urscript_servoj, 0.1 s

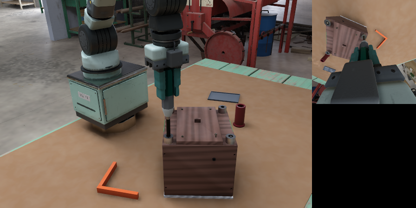R joints 14 26 -6 95 3 59 0, 466 -186 337, 0 -1 -100, -36 -93 0, 29. Camera 890 -694 634, -61 66 -45, 75 66 -4
servoj([0.2418, 0.4540, -0.1081, 1.6522, 0.0511, 1.0355, 0.0007])
rq_move(176)

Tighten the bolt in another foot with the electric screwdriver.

servoj([0.2413, 0.4610, -0.1072, 1.6550, 0.0519, 1.0302, 0.0007])
rq_move(255)
